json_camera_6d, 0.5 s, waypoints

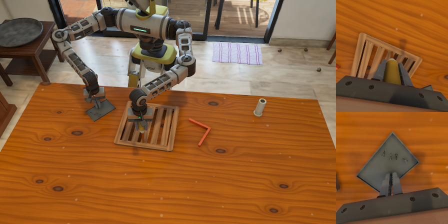R -404 -38 1531, 0 64 76, -99 13 -10, 6. L -126 76 1280, 0 66 75, -100 2 -2, 31. Base. Camera 1171, 0 -64 -77
{"right": {"position": [-0.404, -0.038, 1.531], "rotation": [0.162, 0.754, -0.636, -0.987, 0.126, -0.102], "gripper": 0.006}, "left": {"position": [-0.126, 0.076, 1.280], "rotation": [0.024, 0.753, -0.658, -1.000, 0.017, -0.018], "gripper": 0.031}, "base": [0.000, 0.000, 0.000]}

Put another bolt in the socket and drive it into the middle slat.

{"right": {"position": [-0.398, -0.031, 1.524], "rotation": [-0.132, 0.761, -0.635, -0.991, -0.099, 0.088], "gripper": 0.000}, "left": {"position": [-0.126, 0.075, 1.280], "rotation": [0.025, 0.755, -0.655, -1.000, 0.019, -0.017], "gripper": 0.021}, "base": [0.000, 0.000, 0.000]}
